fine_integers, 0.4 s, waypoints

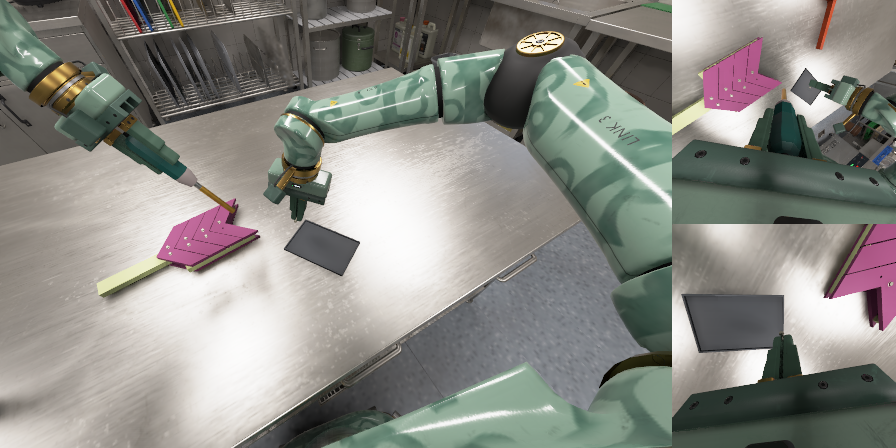R 556 -59 70, 5 16 -99, 51 84 16, 2. L 609 142 224, -18 -50 -85, -29 -80 53, 30. Base. Head -18 52. Camera 184 -23 501, 58 -20 -79, -32 -95 0
55616,-5932,7005,8359,30127,2598,184,60923,14204,22357,25507,-4532,-1251,2994,0,0,0,-3214,9063

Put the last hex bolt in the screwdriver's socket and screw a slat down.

56136,-2532,8518,18051,26283,7398,17,60904,14193,22448,25498,-4533,-1250,39,-1,6,0,-3191,9063
